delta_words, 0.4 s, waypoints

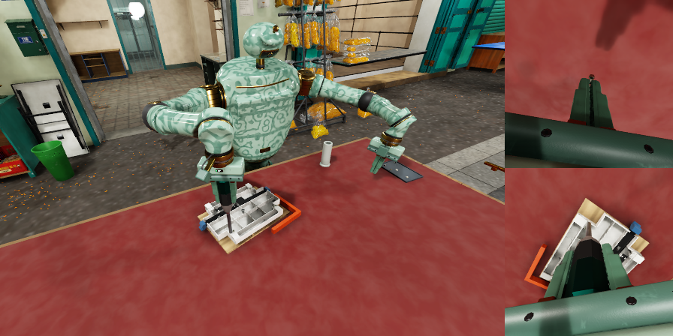R -93 414 481, 0 100 0, -100 0 10, 33. L 463 534 756, -22 98 -3, 71 13 -69, 2. Base. Camera 598, -3 55 83, 100 5 0

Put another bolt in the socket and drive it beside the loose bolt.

R down 4 tipaway 0 close 33 L left 92 up 8 near 31 tipaway 7 ccw 27 tipleft 8 close 2 B500500500
